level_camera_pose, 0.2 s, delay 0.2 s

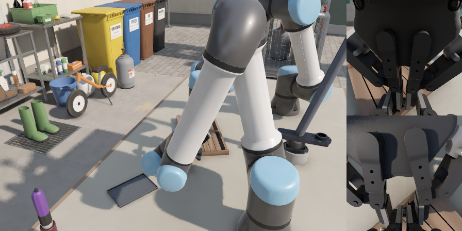R 80 642 958, -2 100 -1, -78 -1 62, 5. L 70 647 943, 52 34 79, 83 0 -55, 31. Camera 1454, -1 47 88, 100 2 0
R520660489498600499422499562005 L517662486552534579583500445031

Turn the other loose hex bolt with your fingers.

R521665490499600500422499562000 L517662486551534579584500445000
